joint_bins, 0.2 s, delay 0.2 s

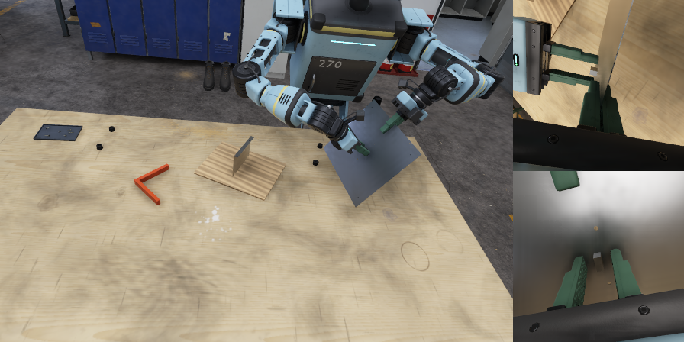R joints 97 29 -77 82 -60 58 -63, 539 5 178, -14 81 -57, 98 17 0, 30. L joints 107 39 -74 103 96 -69 -108, 519 65 244, 10 -56 -82, -14 81 -57, 1. Torso joints 416. Base. Camera 1443 -430 837, -75 8 -65, 2 100 10

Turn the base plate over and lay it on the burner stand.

128 128 128 128 128 128 128 0 128 128 128 128 128 128 128 1 128 128 128 128
